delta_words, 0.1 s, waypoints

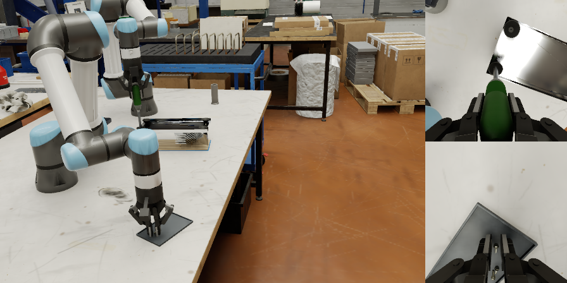R -201 674 993, 0 100 0, -100 0 3, 11. L -337 444 1633, 1 100 0, 96 -1 27, 30. Camera 703, -2 38 92, 100 4 0

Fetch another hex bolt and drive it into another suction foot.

R right 1 up 5 away 4 cw 1 close 1 L down 3 near 1 tipnear 1 close 30
